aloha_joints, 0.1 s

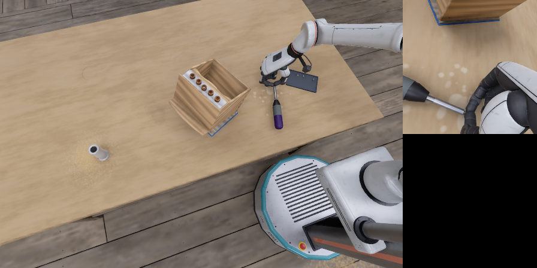R joints -12 33 95 6 51 -75, 613 172 10, -20 -28 -94, 45 82 -35, 0, tips 24 58 154, 27 74 157, 9 62 96, -14 59 85, -31 57 77. Torso joints 415. Base. Camera 198 706 838, 32 -14 -94, -32 -95 3
[-0.217, 0.576, 1.650, 0.113, 0.896, -1.302, 0.00, 0.024, 0.058, 0.154, 0.027, 0.074, 0.157, 0.009, 0.062, 0.096, -0.014, 0.059, 0.085, -0.031, 0.057, 0.077, 0.415, 0.000, 0.000, 0.000]

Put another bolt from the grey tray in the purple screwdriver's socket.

[-0.141, 0.526, 1.768, 0.450, 0.802, -1.573, 0.00, 0.026, 0.064, 0.151, 0.028, 0.068, 0.154, 0.009, 0.063, 0.092, -0.015, 0.060, 0.082, -0.030, 0.058, 0.076, 0.415, 0.000, 0.000, 0.000]
